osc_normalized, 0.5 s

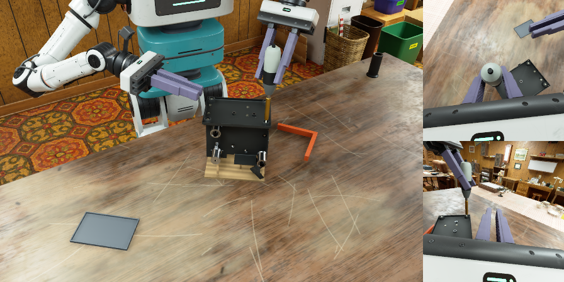R 500 -109 315, 70 70 -16, 70 -71 0, 12. L 536 63 338, 35 -46 -82, -80 -60 0, 37. Base. Camera 1245 -359 798, -73 28 -63, 37 93 -1

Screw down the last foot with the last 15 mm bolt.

[0.000, 0.000, 0.000, 0.000, 0.000, 0.000, 0.82, 0.011, -0.010, -0.013, 0.000, 0.000, 0.000, 0.58, 0.000, 0.000, 0.000]
